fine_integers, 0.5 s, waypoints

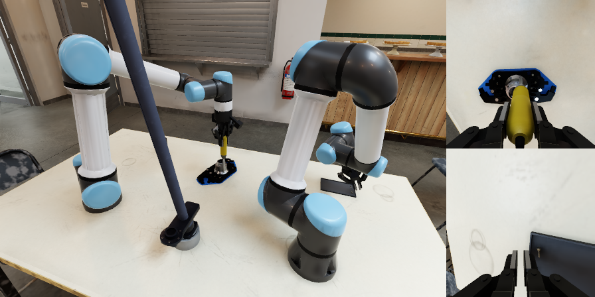R 477 -594 51, 2 -44 -90, -3 90 -44, 8. L 399 0 202, 1 -2 -100, -94 35 -2, 29. Camera -506 -309 682, 83 28 -48, 33 -94 1
47726,-59369,5091,-578,30527,-7072,800,39865,-3,20231,-17967,25762,-323,2902

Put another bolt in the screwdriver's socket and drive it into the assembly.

47725,-59371,5093,-574,30529,-7072,900,39862,2,19753,-17948,25781,-371,1960
